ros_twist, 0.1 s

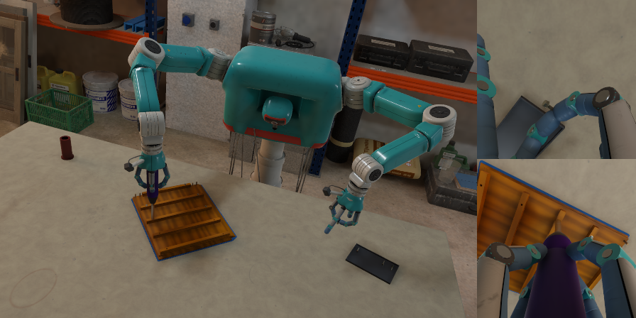R 549 -317 163, 0 2 -100, -94 -34 -1, 29, tips 0 -21 122, 21 0 122, 0 22 122, -21 0 122. L 450 278 102, 8 -15 -99, -52 -85 9, 0, tips 0 6 110, 83 0 119, 0 -5 110, -76 0 121. Base. Camera 1486 69 915, -84 -12 -53, -21 97 12

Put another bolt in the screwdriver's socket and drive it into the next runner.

right_twist: {linear: {x: -0.002, y: 0.000, z: -0.005}, angular: {x: 0.00, y: 0.00, z: 0.00}}
right_gripper: {position: 0.014}
right_thumb: {thumb_x: 0.000, thumb_y: 0.000, thumb_z: 0.000}
right_index: {index_x: 0.000, index_y: 0.000, index_z: 0.000}
right_middle: {middle_x: 0.000, middle_y: 0.000, middle_z: 0.000}
right_ring: {ring_x: 0.000, ring_y: 0.000, ring_z: 0.000}
left_twist: {linear: {x: -0.090, y: -0.204, z: 0.050}, angular: {x: -0.30, y: -0.23, z: -0.38}}
left_gripper: {position: 0.000}
left_thumb: {thumb_x: 0.000, thumb_y: 0.000, thumb_z: 0.000}
left_index: {index_x: 0.000, index_y: 0.000, index_z: 0.000}
left_middle: {middle_x: 0.000, middle_y: 0.000, middle_z: 0.000}
left_ring: {ring_x: 0.000, ring_y: 0.000, ring_z: 0.000}
cmd_vel: {linear: {x: 0.000, y: 0.000}, angular: {z: 0.00}}
